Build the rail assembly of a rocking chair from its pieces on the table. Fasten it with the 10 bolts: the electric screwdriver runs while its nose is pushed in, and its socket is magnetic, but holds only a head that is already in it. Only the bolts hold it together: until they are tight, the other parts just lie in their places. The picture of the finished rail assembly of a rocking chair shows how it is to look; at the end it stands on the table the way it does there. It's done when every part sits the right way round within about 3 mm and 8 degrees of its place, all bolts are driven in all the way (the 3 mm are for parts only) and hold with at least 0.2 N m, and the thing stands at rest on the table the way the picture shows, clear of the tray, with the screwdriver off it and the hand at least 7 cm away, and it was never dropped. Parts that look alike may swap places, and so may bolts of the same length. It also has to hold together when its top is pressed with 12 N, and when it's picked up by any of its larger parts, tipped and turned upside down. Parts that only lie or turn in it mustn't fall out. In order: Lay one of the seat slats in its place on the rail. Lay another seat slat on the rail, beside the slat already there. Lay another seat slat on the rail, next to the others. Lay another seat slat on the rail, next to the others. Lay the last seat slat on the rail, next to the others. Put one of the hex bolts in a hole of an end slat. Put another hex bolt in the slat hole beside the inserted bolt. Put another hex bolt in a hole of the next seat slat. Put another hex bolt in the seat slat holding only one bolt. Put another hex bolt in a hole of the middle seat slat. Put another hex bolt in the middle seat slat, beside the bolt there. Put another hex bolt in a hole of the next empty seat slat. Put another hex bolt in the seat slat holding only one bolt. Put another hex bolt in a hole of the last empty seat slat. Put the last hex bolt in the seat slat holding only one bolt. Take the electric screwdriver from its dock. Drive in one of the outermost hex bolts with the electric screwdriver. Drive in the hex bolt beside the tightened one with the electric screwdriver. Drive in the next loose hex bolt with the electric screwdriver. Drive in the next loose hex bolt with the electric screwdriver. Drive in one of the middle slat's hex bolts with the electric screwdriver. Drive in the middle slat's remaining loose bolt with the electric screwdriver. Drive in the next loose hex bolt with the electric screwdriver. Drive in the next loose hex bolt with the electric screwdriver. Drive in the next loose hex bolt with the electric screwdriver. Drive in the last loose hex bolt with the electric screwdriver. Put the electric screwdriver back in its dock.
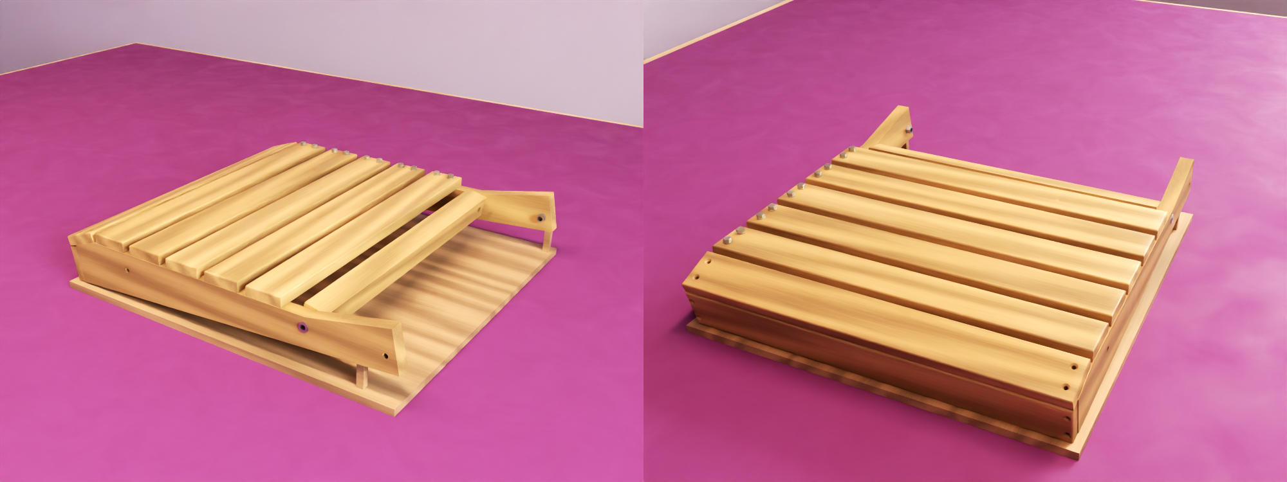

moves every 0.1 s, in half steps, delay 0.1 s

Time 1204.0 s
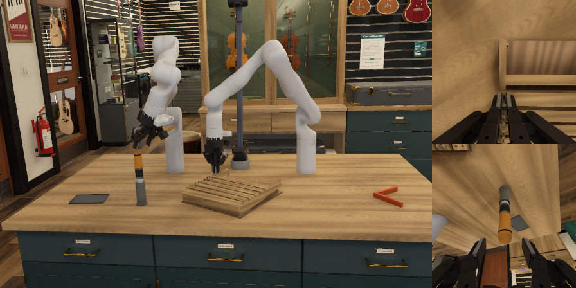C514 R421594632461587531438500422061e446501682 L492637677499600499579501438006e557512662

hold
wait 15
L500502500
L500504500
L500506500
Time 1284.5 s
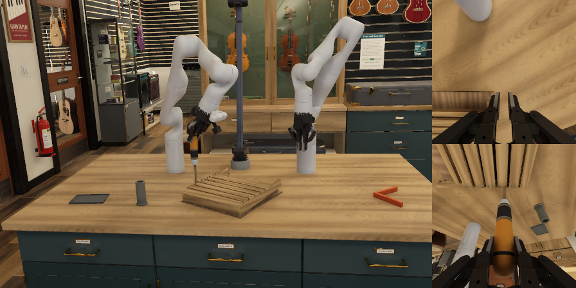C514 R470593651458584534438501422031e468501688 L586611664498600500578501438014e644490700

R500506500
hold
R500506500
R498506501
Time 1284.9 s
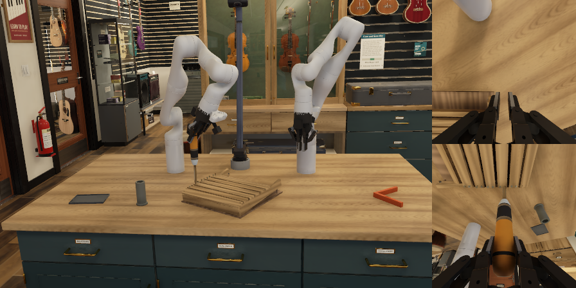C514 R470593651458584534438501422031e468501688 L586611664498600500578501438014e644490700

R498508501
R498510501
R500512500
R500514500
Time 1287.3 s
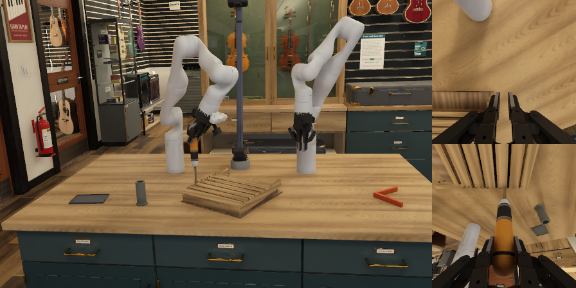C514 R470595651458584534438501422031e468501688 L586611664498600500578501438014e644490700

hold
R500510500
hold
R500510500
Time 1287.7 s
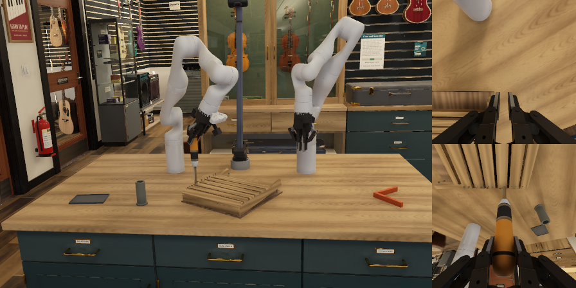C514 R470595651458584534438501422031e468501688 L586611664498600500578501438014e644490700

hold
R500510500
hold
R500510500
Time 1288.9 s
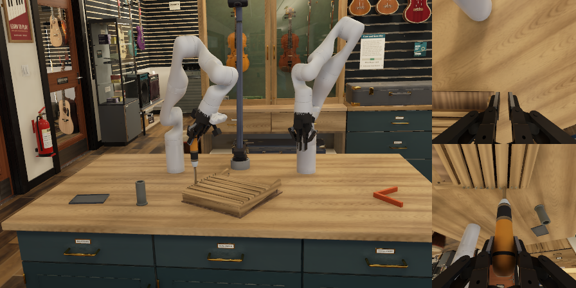C514 R470595651458584534438501422031e468501688 L586611664498600500578501438014e644490700

hold
R501512502
hold
hold
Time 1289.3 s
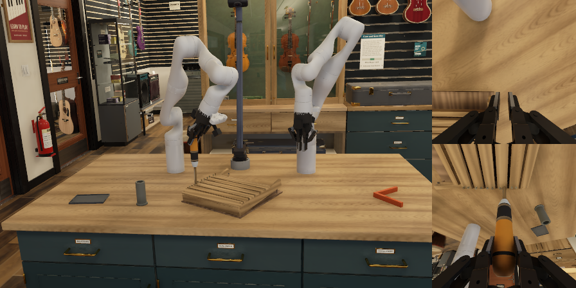C514 R470595651458584534438500422031e468501688 L586611664498600500578501438014e644490700

R500512500
hold
hold
hold
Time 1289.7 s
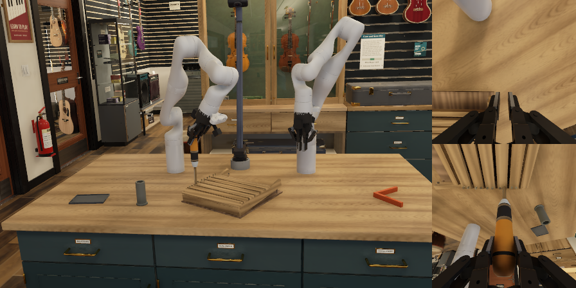C514 R470595651458584534438500422031e468501688 L586611664498600500578501438014e644490700

hold
hold
hold
hold
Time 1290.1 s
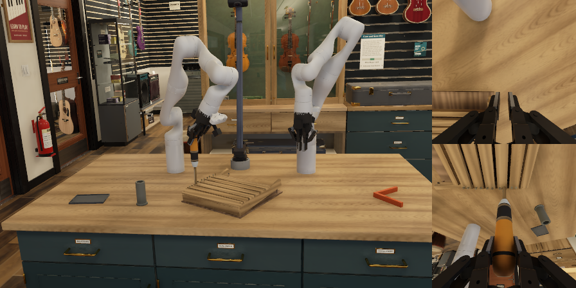C514 R470595651458584534438500422031e468501688 L586611664498600500578501438014e644490700

hold
hold
hold
hold
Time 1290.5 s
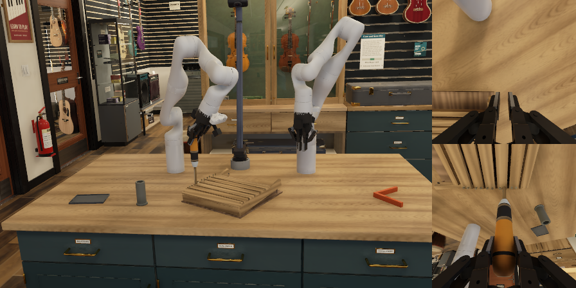C514 R470595651458584534438500422031e468501688 L586611664498600500578501438014e644490700

R500508500
R500502500
R500492500
R503484501
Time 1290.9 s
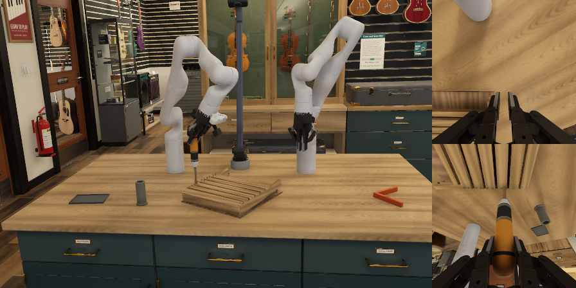C514 R470595651458584534438500422031e468501688 L586611664498600500578501438014e644490700

R502476505
R505460511
R507464515
R509478516
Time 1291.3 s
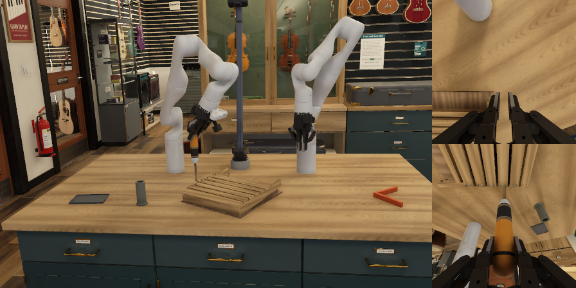C514 R470589652458584534438500422031e468499691 L586611664498600500578501438014e644490700

R507488510
R502494505
hold
hold
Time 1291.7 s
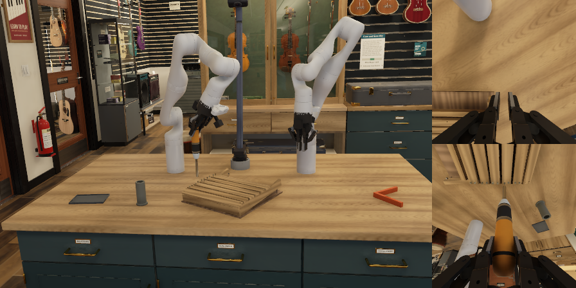C514 R471588654458584534438500422031e468498692 L586611664498600500578501438014e644490700

hold
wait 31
R501502497
R501510497
R502516499
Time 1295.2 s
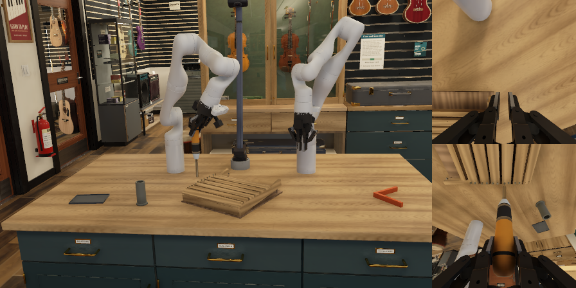C514 R472588654458584534438500422031e468498692 L586611664498600500578501438014e644490700

R502516499
R503512497
R501510497
R500508500
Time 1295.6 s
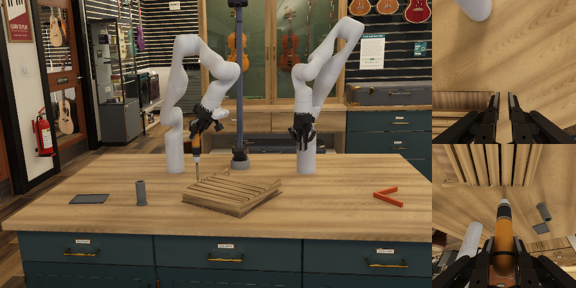C514 R472592654458584534438500422031e468499690 L586611664498600500578501438014e644490700

R500506500
R502504499
hold
R502500499
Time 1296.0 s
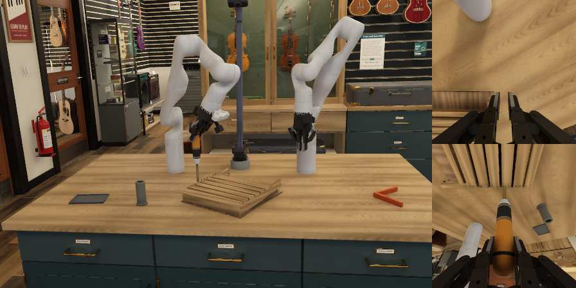C514 R472593654458584534438501422031e469500690 L586611664498600500578501438014e644490700

R500502500
hold
R500502500
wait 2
R499504498
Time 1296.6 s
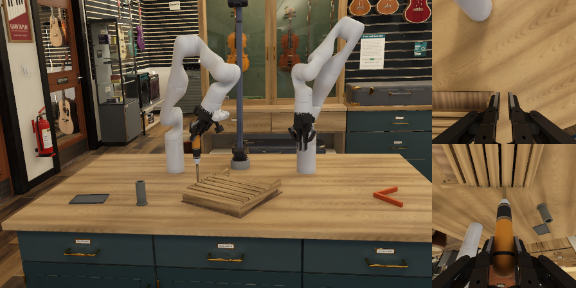C514 R472593654458584534438501422031e469500690 L586611664498600500578501438014e644490700

hold
R500504500
R500504500
hold
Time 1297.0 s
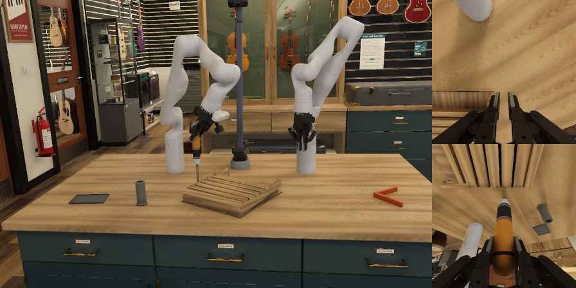C514 R472593654458584534438501422031e469500689 L586611664498600500578501438014e644490700

R498504501
hold
R498506501
hold
R500510500
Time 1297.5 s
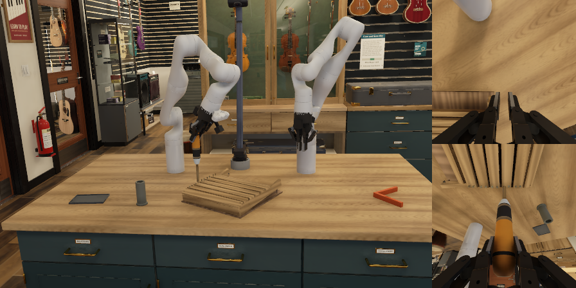C514 R472593654458584534438501422031e469500690 L586611664498600500578501438014e644490700

R500510500
R500512500
R499512498
hold
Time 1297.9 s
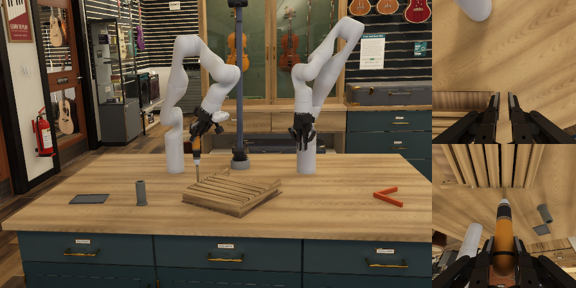C514 R472594654458584534438501422031e469500690 L586611664498600500578501438014e644490700

hold
hold
hold
hold
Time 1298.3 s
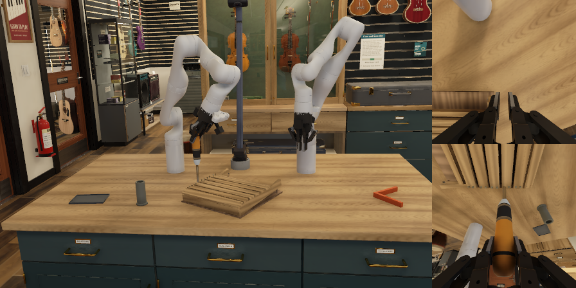C514 R472594654458584534438501422031e469500689 L586611664498600500578501438014e644490700

hold
hold
hold
hold
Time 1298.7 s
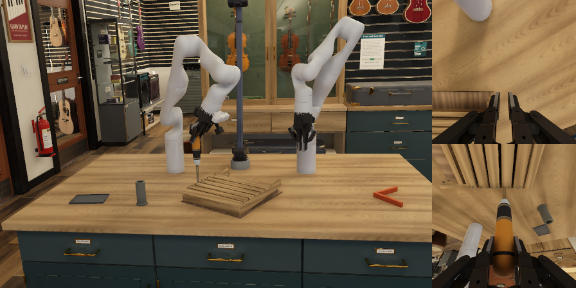C514 R472594654458584534438501422031e469500689 L586611664498600500578501438014e644490700

R501510502
hold
hold
R498510501
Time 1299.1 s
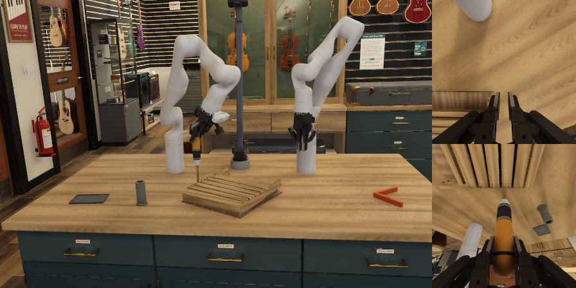C514 R472594654458584534438500422031e469500689 L586611664498600500578501438014e644490700

hold
hold
hold
R500510500
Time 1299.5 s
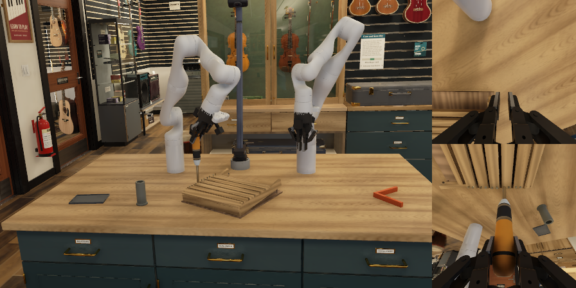C514 R472595654458584534438501422031e469500689 L586611664498600500578501438014e644490700

hold
hold
hold
R500510500
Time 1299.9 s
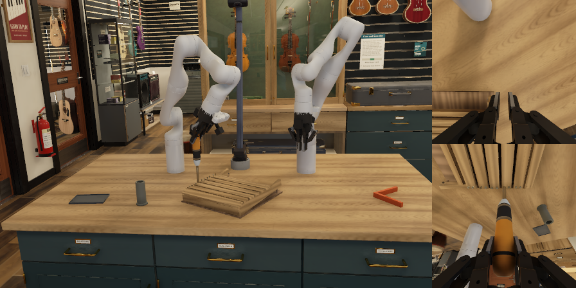C514 R472595654458584534438501422031e469500689 L586611664498600500578501438014e644490700

hold
R498512501
hold
hold
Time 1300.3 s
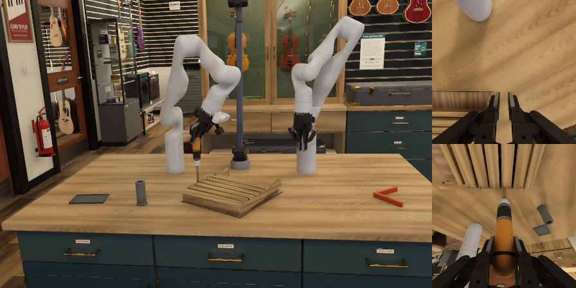C514 R472595654458584534438501422031e469500689 L586611664498600500578501438014e644490700

hold
hold
hold
R499512503
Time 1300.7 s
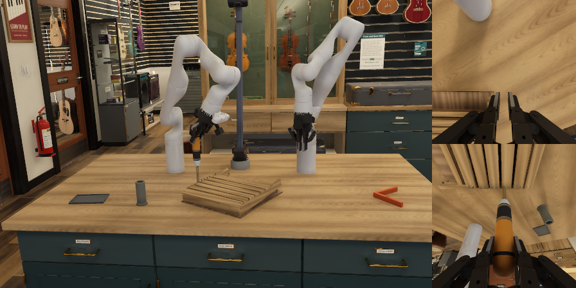C514 R472595654458584534438501422031e469500689 L586611664498600500578501438014e644490700

hold
hold
R500512500
hold
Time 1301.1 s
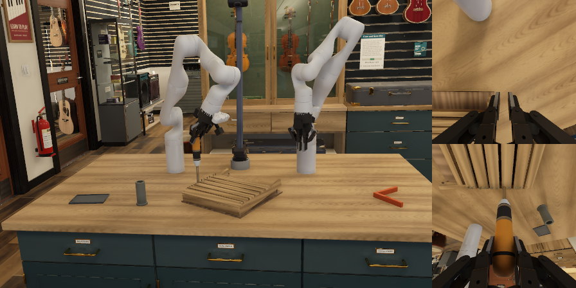C514 R472595654458584534438500422031e469500689 L586611664498600500578501438014e644490700

hold
hold
R500512500
hold
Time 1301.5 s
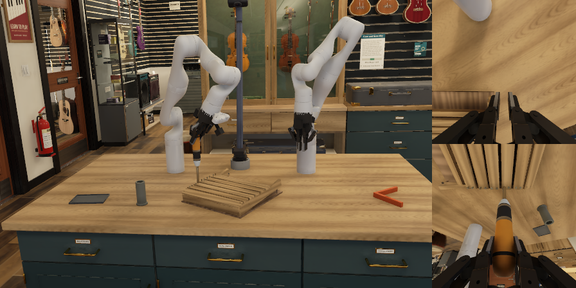C514 R472595654458584534438500422031e469500689 L586611664498600500578501438014e644490700

hold
R498512501
hold
hold
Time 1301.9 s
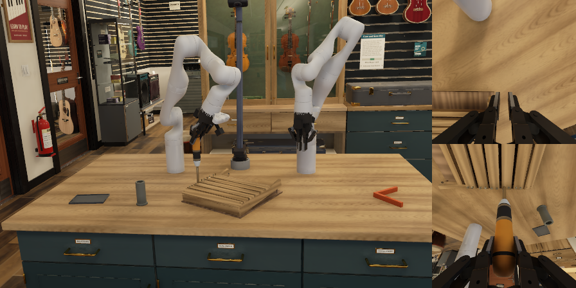C514 R472596654457584534438500421031e469500689 L586611664498600500578501438014e644490700

hold
hold
hold
hold
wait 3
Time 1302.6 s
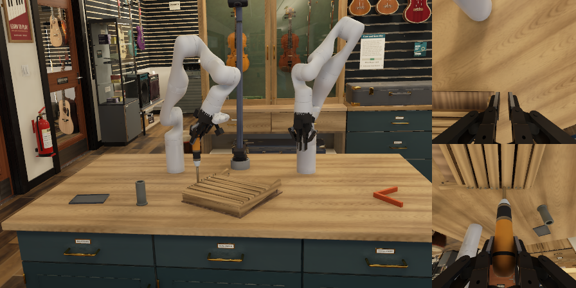C514 R472596654458584534438501422031e469500689 L586611664498600500578501438014e644490700

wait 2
R500508500
R500502500
R500490500
R500480500
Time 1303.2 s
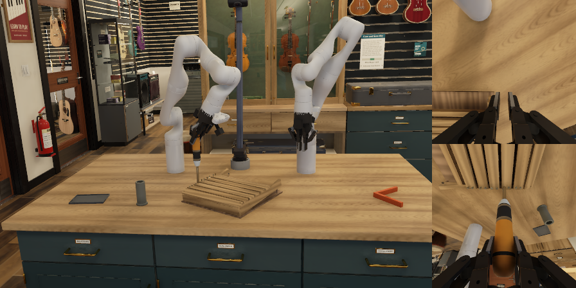C514 R472595654458584534438501422031e469500689 L586611664498600500578501438014e644490700

R504472509
R511460519
R516468526
R514480527
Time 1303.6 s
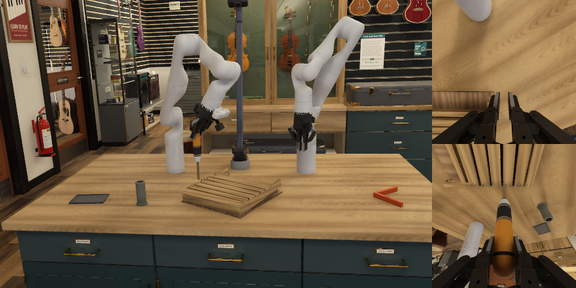C514 R473590656458584534438500422031e468498692 L586611664498600500578501438014e644490700

R509488520
hold
hold
hold
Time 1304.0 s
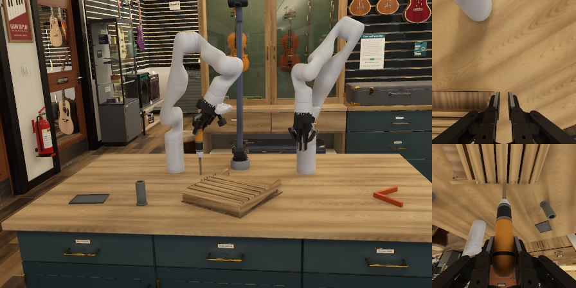C514 R475587659458584534438500422031e468497695 L586611664498600500578501438014e644490700

hold
hold
hold
hold
hold
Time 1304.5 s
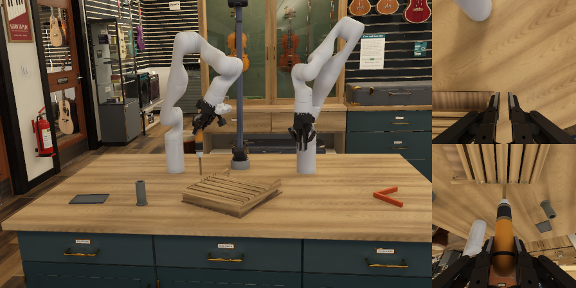C514 R475587659458584534438500422031e468497694 L586611664498600500578501438014e644490700

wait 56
R502500499
R502506499
R501514497
R501518497
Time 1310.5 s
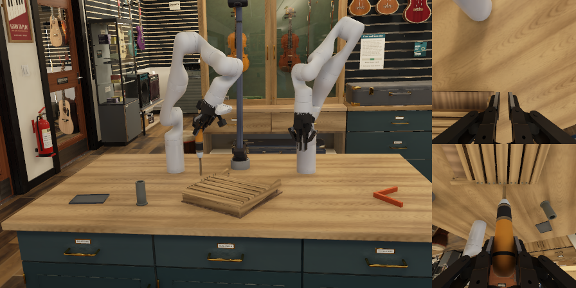C514 R475588659458584534438500422031e468497694 L586611664498600500578501438014e644490700

R503516497
R503512497
R502506499
R502504499
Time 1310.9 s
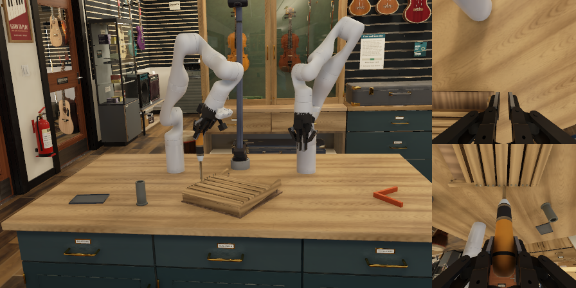C514 R475592659458584534438500422031e469498693 L586611664498600500578501438014e644490700

R502504499
R499506498
hold
hold
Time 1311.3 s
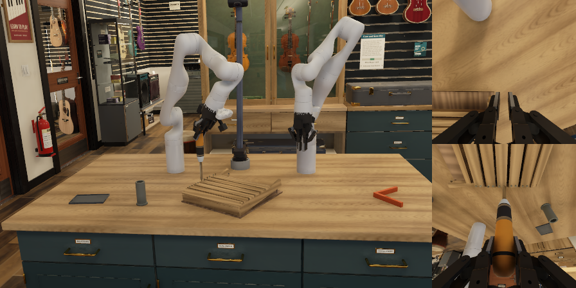C514 R475592659458584534438501422031e469498692 L586611664498600500578501438014e644490700

hold
R500506500
hold
hold
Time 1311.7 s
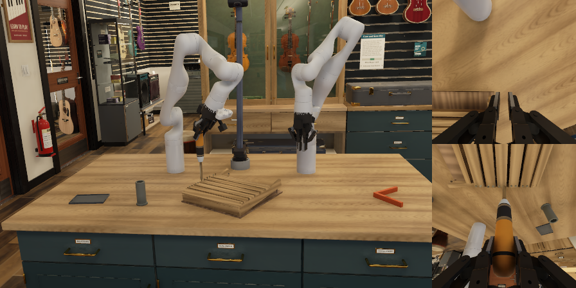C514 R476593659458584534438501422031e469498692 L586611664498600500578501438014e644490700

R500506500
hold
R500508500
hold
hold
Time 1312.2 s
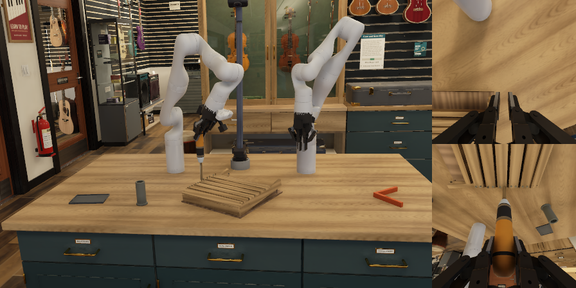C514 R476593658458584534438500422031e470498692 L586611664498600500578501438014e644490700

R498504501
R498506501
hold
R498506501
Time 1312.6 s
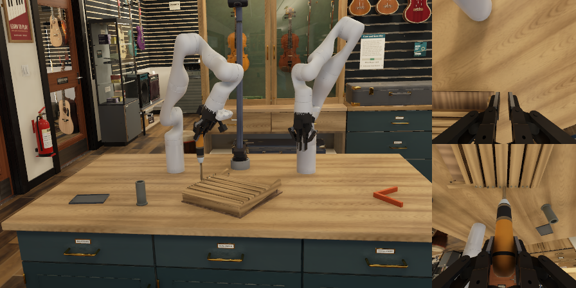C514 R476593659458584534438501422031e469498692 L586611664498600500578501438014e644490700

R500508500
R500512500
R500514500
R498514501
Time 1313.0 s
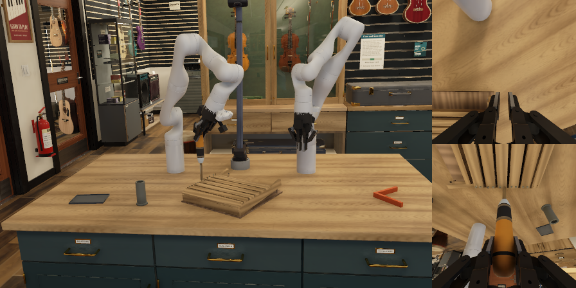C514 R476594659458584534438501422031e470499692 L586611664498600500578501438014e644490700

hold
hold
hold
hold
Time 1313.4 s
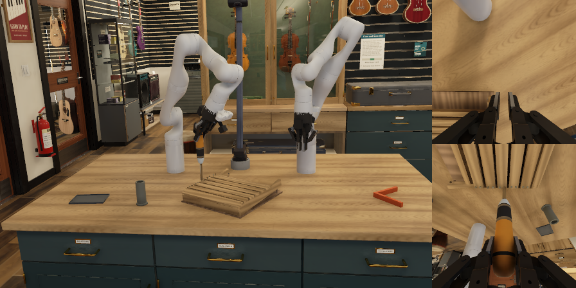C514 R476594659458584534438501422031e470499692 L586611664498600500578501438014e644490700

hold
hold
hold
hold
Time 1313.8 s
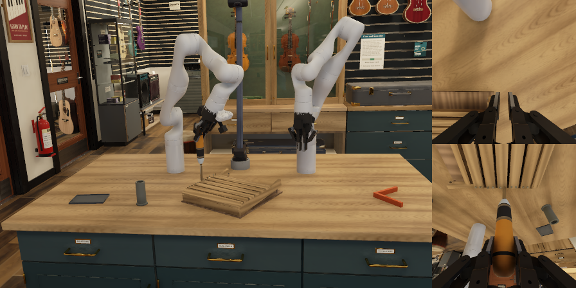C514 R476594659458584534438501422031e470499692 L586611664498600500578501438014e644490700

R500510500
hold
R500512500
hold
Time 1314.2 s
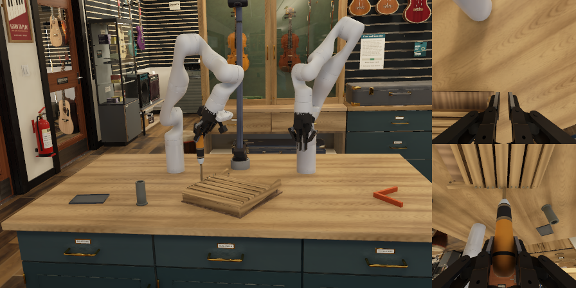C514 R476594659458584534438501422031e470499692 L586611664498600500578501438014e644490700

hold
hold
hold
R501512502
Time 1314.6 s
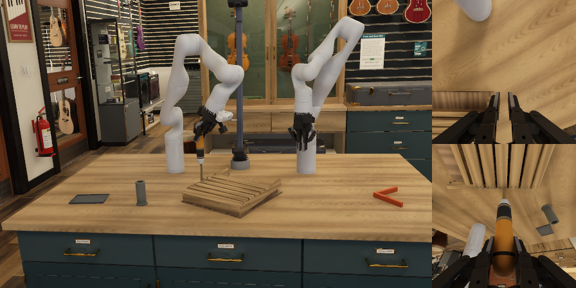C514 R476595658458584534438501422031e470499692 L586611664498600500578501438014e644490700

hold
hold
R500512500
hold
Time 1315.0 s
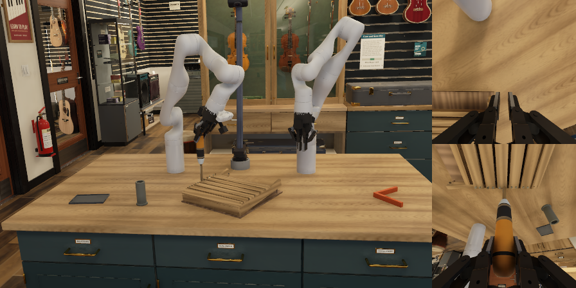C514 R476595659458584534438500422031e470499692 L586611664498600500578501438014e644490700

hold
R498512501
hold
hold
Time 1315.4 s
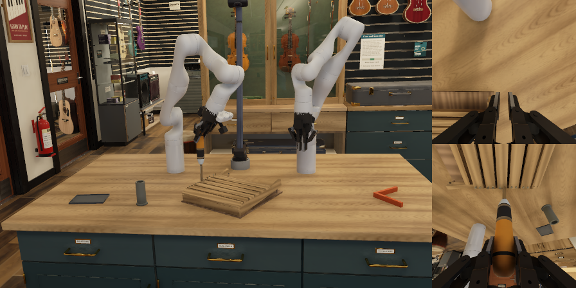C514 R476595659458584534438500422031e470499692 L586611664498600500578501438014e644490700

hold
hold
hold
hold
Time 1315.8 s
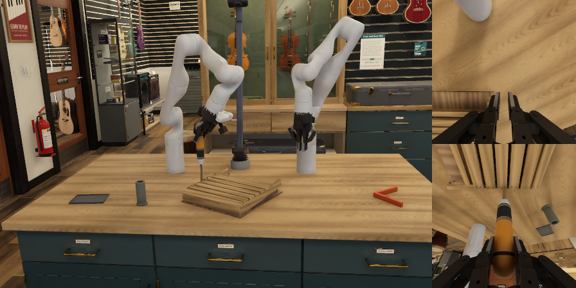C514 R476595659458584534438500422031e470499692 L586611664498600500578501438014e644490700

R500512500
hold
hold
hold
